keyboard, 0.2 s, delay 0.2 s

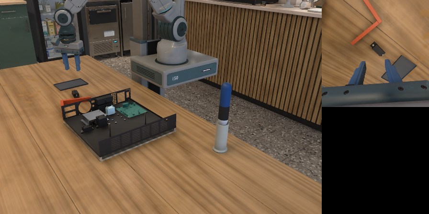R -389 399 1231, 0 100 9, -98 -2 21, 42. Base. Camera 1304, 0 43 90, 100 0 0

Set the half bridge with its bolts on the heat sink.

> a2 f26 w4 i3 q12 z6
